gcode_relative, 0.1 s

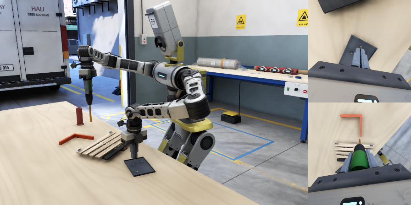R 492 -100 1040, 0 0 -100, -50 -87 0, 37. L 356 248 797, 1 -6 -100, -96 -27 1, 2. Base. Camera 666 1271 1306, -36 -90 -24, -93 37 -1

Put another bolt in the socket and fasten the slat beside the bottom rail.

T1 G91 G1 X0.0 Y0.0 Z0.0 A0.0 B0.0 C0.0 S0.0
T2 G91 G1 X8.9 Y-19.7 Z2.1 A-4.7 B-0.8 C-0.9 S0.4
